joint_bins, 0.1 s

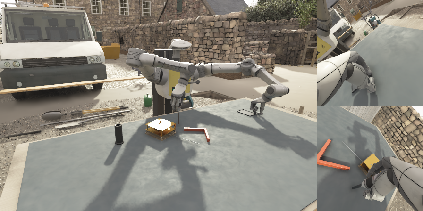R joints 109 68 -96 118 -93 101 -57, 491 -254 121, -14 -2 -99, 52 -85 -6, 40, tips 14 21 134, 26 77 135, 7 76 135, -11 44 72. L joints 91 54 -113 57 -53 104 8, 611 358 6, 0 -1 -100, 100 -4 0, 1, tips 18 -38 122, 19 -63 124, 7 -47 80, -11 -44 71. Torso joints 510. Base. Camera 1468 -893 549, -84 43 -33, 46 89 -1

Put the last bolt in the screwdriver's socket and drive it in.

128 128 128 129 127 127 130 95 128 128 128 128 128 128 128 128 128 128 128 128 128 128 128 128 128 128 128 4 128 128 128 128 128 128 128 128 128 128 128 128 128 128 128 128
